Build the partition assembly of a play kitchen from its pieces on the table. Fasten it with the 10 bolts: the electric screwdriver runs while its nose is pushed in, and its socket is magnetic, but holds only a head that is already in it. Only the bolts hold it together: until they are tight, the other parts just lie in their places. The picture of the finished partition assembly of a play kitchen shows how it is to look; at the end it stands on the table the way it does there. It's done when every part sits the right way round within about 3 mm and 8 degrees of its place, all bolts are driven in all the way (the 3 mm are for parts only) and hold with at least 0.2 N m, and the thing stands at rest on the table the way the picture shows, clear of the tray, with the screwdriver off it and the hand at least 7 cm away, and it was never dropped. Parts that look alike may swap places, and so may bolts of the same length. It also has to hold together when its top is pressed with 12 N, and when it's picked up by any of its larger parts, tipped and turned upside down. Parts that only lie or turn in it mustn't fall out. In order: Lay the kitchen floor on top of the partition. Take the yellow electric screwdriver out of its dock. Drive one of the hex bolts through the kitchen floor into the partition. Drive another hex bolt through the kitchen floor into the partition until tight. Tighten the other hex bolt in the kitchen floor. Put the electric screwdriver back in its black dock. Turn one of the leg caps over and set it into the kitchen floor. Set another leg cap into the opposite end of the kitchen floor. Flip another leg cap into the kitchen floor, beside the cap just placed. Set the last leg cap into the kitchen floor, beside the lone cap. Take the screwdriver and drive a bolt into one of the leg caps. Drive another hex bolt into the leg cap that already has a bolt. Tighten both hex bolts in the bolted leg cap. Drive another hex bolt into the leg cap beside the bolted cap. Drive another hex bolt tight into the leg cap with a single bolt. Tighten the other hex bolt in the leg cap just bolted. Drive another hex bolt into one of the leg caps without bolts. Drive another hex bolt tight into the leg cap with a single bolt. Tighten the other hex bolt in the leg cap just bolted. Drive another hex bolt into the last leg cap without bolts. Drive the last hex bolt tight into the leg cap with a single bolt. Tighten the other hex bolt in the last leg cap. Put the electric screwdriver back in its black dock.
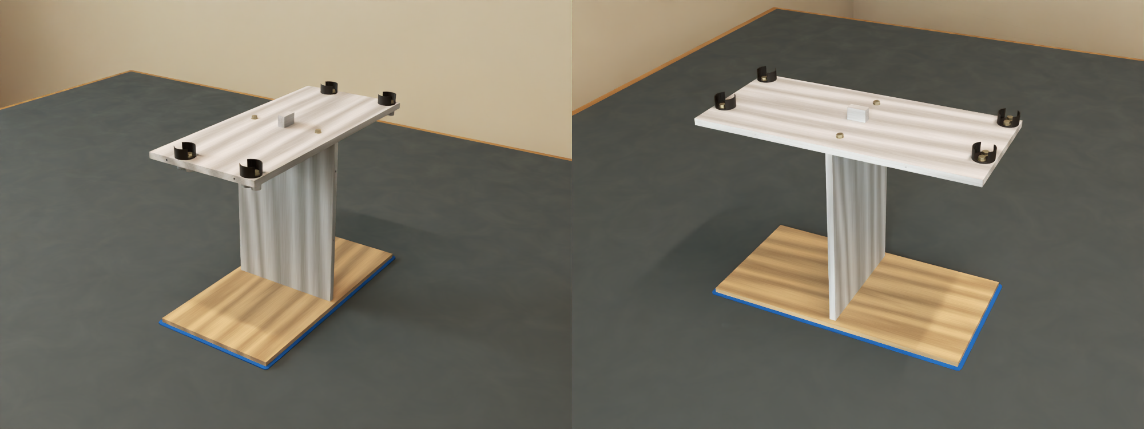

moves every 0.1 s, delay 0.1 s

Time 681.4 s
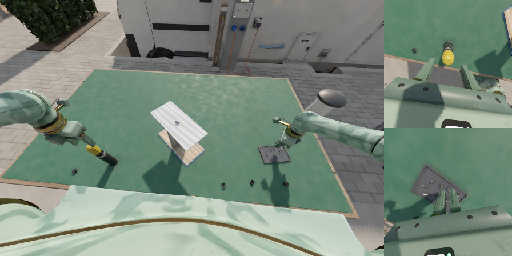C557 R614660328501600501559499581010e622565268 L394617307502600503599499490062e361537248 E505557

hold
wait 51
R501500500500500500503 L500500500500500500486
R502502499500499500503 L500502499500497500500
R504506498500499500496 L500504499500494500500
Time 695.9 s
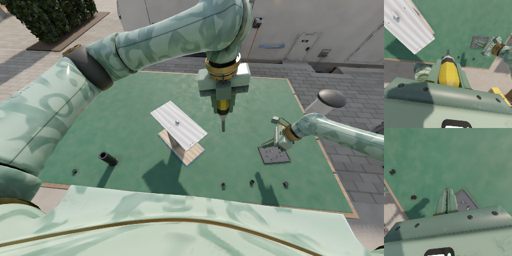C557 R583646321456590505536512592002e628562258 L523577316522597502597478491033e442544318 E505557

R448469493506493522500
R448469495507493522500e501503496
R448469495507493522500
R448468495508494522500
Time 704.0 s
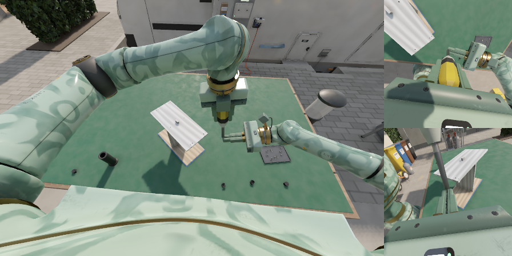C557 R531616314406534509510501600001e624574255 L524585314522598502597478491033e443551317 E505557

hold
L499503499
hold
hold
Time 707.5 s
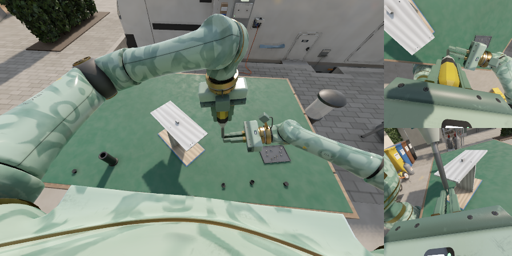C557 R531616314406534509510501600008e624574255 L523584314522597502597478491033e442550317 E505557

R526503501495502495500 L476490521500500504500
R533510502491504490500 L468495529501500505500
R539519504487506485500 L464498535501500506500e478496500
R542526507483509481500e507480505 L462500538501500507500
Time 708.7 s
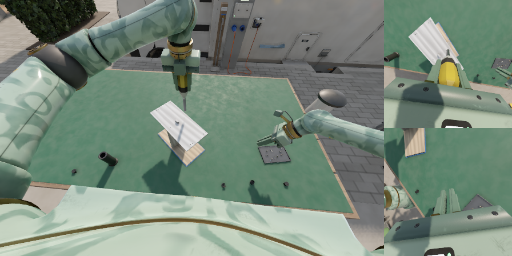C557 R584643321458590505564526572008e629559259 L491583347502600503600498490033e426544317 E505557

R546528507492519477500
R544529507494519478500
R538527506496516480500
R529523505497512484500
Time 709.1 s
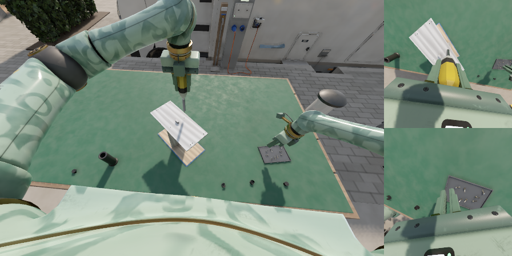C557 R603654324489599501587509549008e625561266 L491584347502600504600499490033e426544317 E505557

R518517502498508490500
R508511500500504495500
R502506499
R500502499
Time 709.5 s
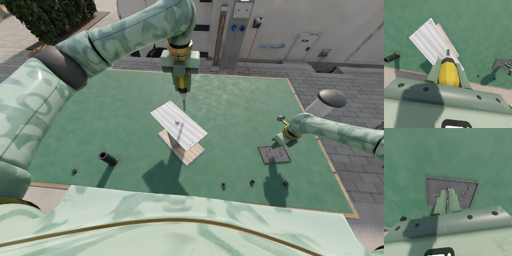C557 R610661325501600500592499539008e622563268 L491584347502600504600499490033e426544317 E505557

hold
hold
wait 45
R500502498500499500500 L499501497e499506499
R501506496 L498505495
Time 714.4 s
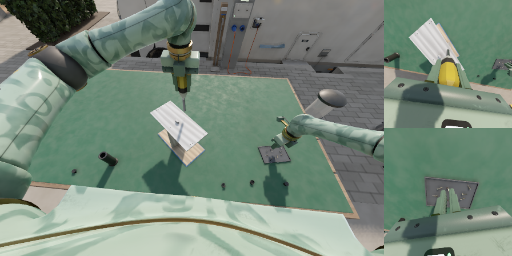C557 R610661325501600500592499540008e622563268 L491584347502600504600499490033e426544317 E505557

R502511493500497500500 L498509492
R503515492500496500500 L499510491
R503515493 L499508493
R502512496500499500500 L499505496
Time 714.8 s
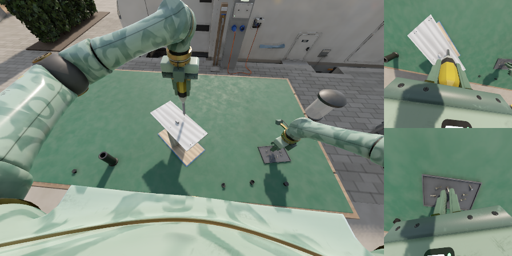C557 R611667323501600500590499544008e621566268 L490588344502600504600499490033e425549316 E505557

R501508498 L499502498
R500504499 L500501499
R500502499
L500499499
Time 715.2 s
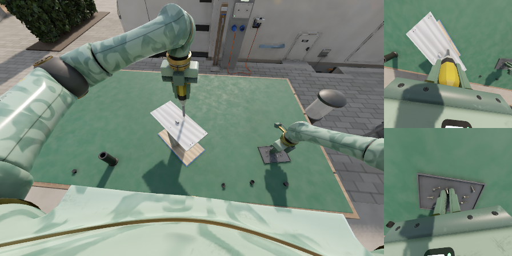C557 R611670322501600500590499544008e621568268 L490590344502600504600499490033e424549316 E505557

L499499499
L499500500
hold
L500499501
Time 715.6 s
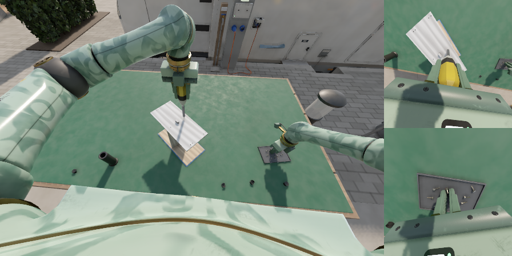C557 R612670322501600500590499544008e621568268 L490590344502600504600499490033e424550316 E505557

hold
L501500500
hold
L500500499
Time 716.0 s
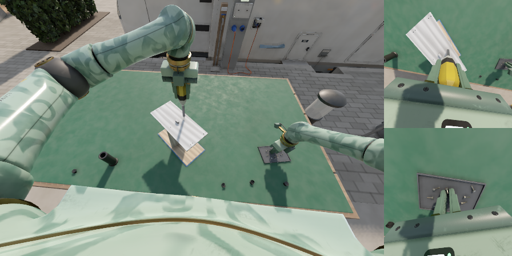C557 R612670322501600500590499544008e621568268 L490590344502600503600499490033e425550316 E505557

hold
L499500498
hold
L500499499
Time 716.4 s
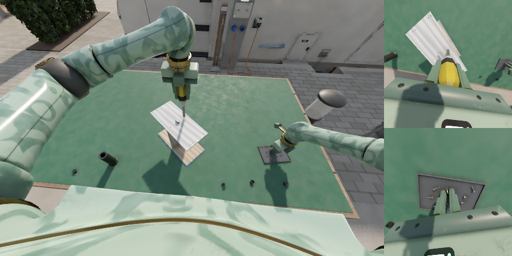C557 R612670322501600500590499544008e621568268 L490591344502600504600499490033e424550316 E505557

hold
hold
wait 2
R500500500500500500503
R500500500500500500503 L500499500
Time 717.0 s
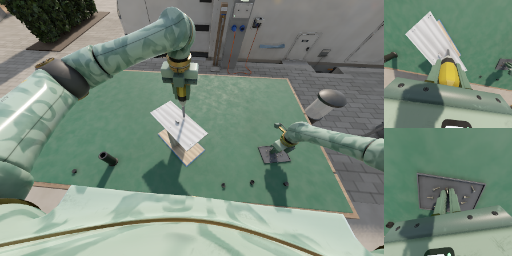C557 R612670322501600500590499544009e621568268 L490591344502600504600499490033e424550316 E505557

R500500500500500500503
R499500499500500500496
hold
hold
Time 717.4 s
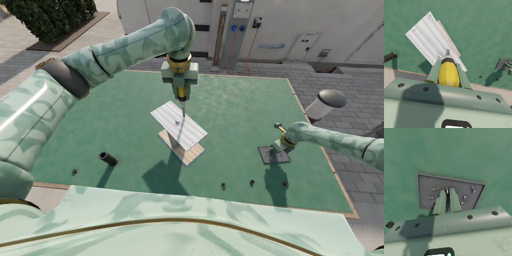C557 R611670322501600500590499544004e621568268 L490591344502600504600499490033e424550316 E505557

R500500500500500500495
L500499499
L500500499
L499501499
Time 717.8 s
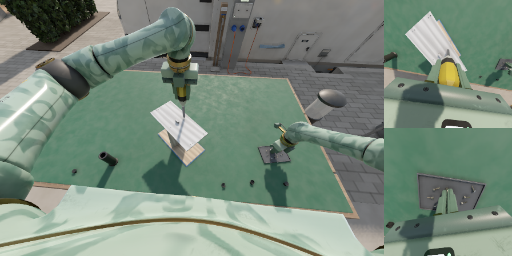C557 R611670322501600500590499544002e621568268 L490591344502600504600499490033e424550316 E505557

hold
L499499500
hold
L500499500
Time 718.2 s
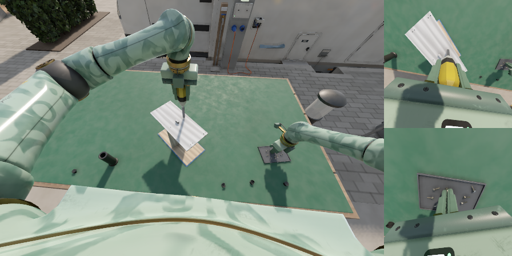C557 R611670322501600500590499544002e621568268 L490591344502600504600498490033e424551316 E505557

hold
L501499499
hold
L500499499
hold
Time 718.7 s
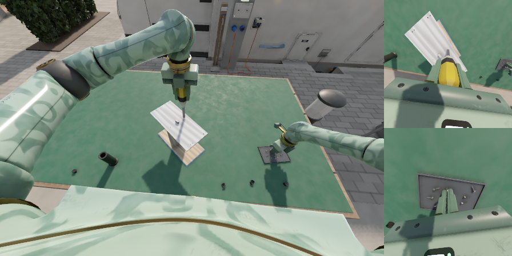C557 R611670322501600500590499544002e621568268 L490592344502600504600499490033e424551316 E505557

hold
L500499499
L500500499
hold
hold
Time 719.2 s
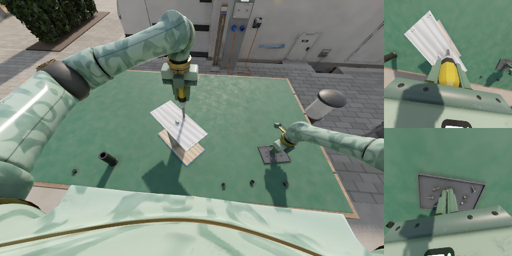C557 R611670322501600500590499544002e621568268 L490592344502600504600499490033e424551316 E505557

hold
hold
hold
hold
